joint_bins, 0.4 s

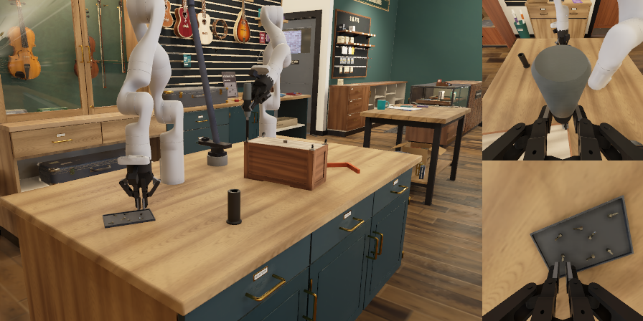R joints -55 33 3 122 -3 25 11, 260 -629 45, 0 0 -100, -75 -66 0, 10. L joints 51 3 10 126 -73 38 -75, 261 -86 311, 0 -77 -64, -100 0 0, 30. Camera 1226 -1304 464, -62 75 -24, 77 64 1

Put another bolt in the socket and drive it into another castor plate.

127 136 126 130 128 118 130 29 127 131 128 132 120 127 138 0
